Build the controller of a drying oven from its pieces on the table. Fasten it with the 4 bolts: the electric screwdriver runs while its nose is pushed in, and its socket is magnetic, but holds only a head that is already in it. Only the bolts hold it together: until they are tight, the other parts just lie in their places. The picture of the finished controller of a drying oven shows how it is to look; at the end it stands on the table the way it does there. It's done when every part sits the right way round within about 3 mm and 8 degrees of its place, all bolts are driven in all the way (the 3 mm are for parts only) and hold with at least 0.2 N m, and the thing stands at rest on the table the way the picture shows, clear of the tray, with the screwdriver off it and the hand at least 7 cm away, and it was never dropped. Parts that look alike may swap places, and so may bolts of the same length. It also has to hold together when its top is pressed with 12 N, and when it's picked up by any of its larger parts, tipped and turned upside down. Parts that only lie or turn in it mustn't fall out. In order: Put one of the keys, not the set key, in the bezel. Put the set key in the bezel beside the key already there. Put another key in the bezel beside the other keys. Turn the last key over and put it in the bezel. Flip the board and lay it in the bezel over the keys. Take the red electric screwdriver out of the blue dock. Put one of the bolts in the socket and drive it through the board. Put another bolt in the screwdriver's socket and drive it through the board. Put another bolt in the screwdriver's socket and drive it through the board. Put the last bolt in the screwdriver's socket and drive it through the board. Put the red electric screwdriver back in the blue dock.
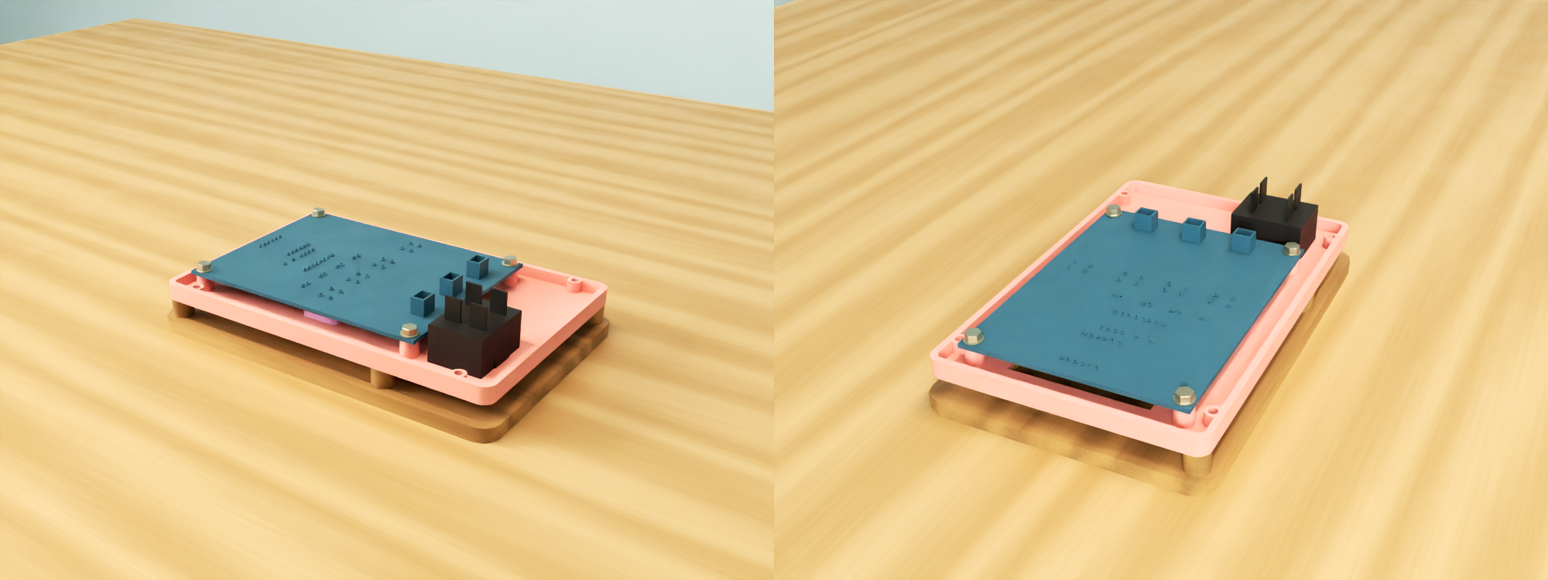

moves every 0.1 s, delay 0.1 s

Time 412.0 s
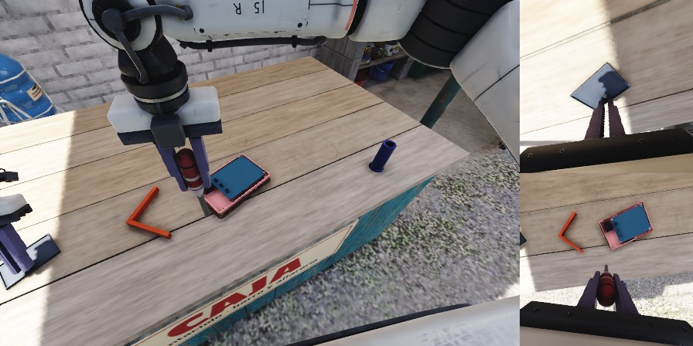C550 R472580308499600500598500518030e548512305 L362635289514588454596499528009e381547255

L500503499
hold
hold
L500500500501500500503
L500500500501500500503
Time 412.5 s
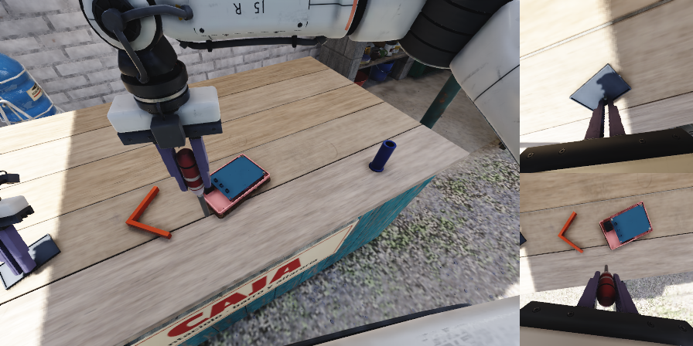C550 R472580308499600500598501518030e548512305 L362636289515588454596499529009e381548255

L500500500500500500503
L500500500500500500495
hold
hold
hold
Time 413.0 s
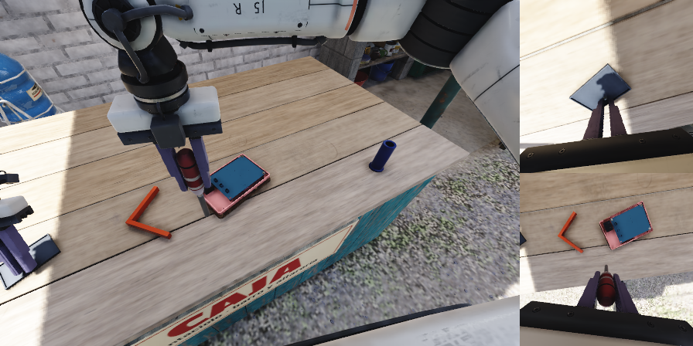C550 R472580308499600500598501518030e548512305 L362636289515588455596499529012e381547255

hold
L499500500500500501500
L498501503504500502500
L498502506509500503500
L498502507514500504500
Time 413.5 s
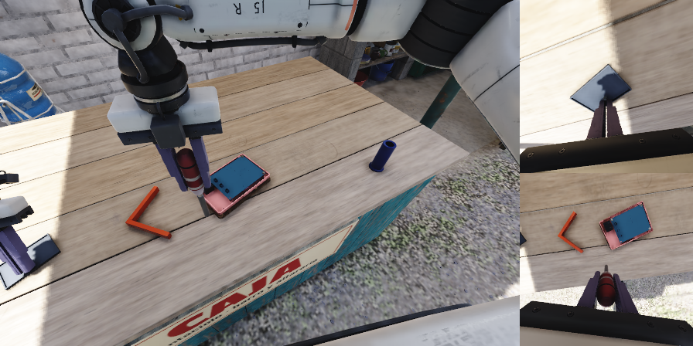C550 R472580308499600500598501518030e548512305 L362637289513589457596500529004e379546253

L497502508517500505500
L497502508518500505500
L498502507517500505500
L498502506516500504500
L499501505514500503500
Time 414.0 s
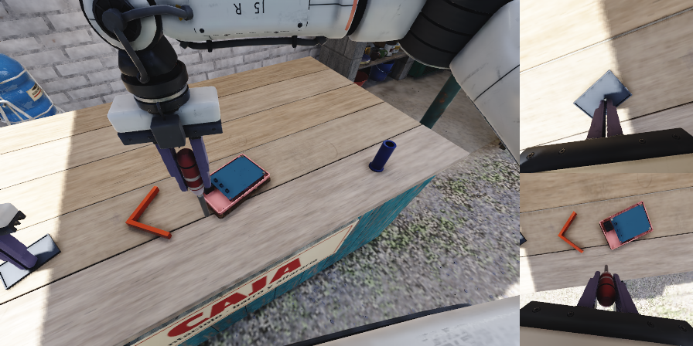C550 R472580308499600500598501518030e548512305 L360638293504599486596500529004e369540235

L500501503509500502500
L501500501
L501500499501500500500
hold
hold
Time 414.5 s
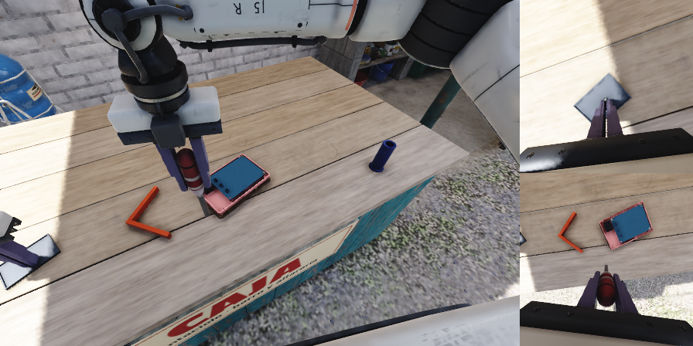C550 R472580308499600500598501518030e548512305 L360638294501600500596499529004e367539226

L500500500499500500495
hold
L500500500500500500500
hold
hold
